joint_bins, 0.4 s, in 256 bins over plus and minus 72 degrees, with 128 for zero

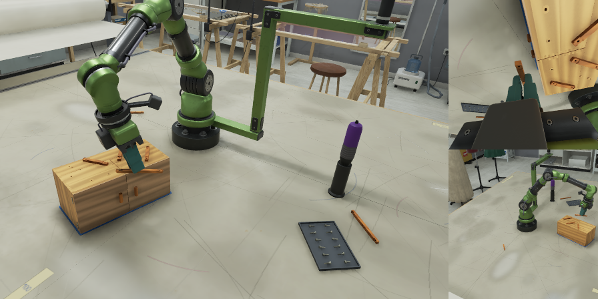R joints -8 31 6 83 -22 94 6, 416 123 916, -24 11 -96, -39 -92 -1, 8. Camera 879 607 1348, -75 -42 -51, -52 85 6

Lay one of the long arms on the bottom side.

141 134 121 117 138 144 136 15
